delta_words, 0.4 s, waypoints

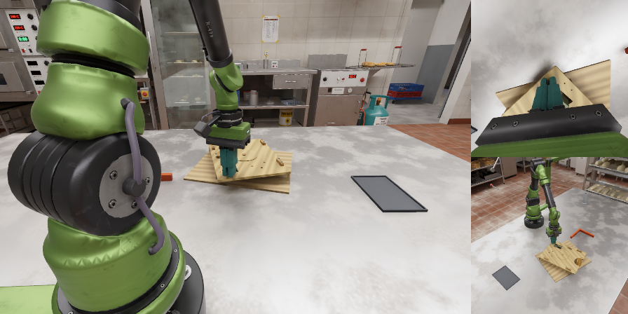R -19 264 483, 0 100 0, -93 0 38, 5. Camera 314, -1 43 90, 100 1 0

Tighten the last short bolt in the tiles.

R left 2 down 2 away 1 cw 14 open 1
